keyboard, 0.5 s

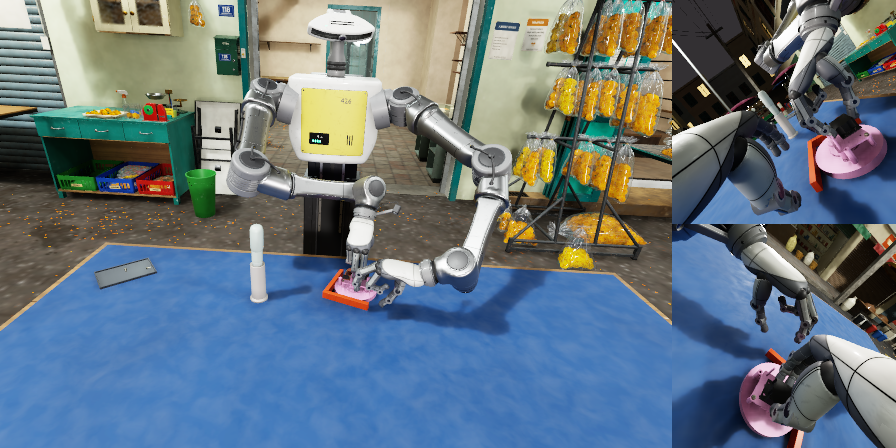R 98 568 894, -1 100 3, -28 2 -96, 29, tips 15 27 134, 26 72 136, 7 72 135, -11 46 62. L 117 561 778, -49 87 10, 85 50 -18, 60, tips 12 -13 134, 26 -89 136, 7 -88 136, -11 -43 71. Base. Camera 628, 2 43 90, 100 -5 0

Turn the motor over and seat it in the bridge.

R> x15 thumb 1 0 -1
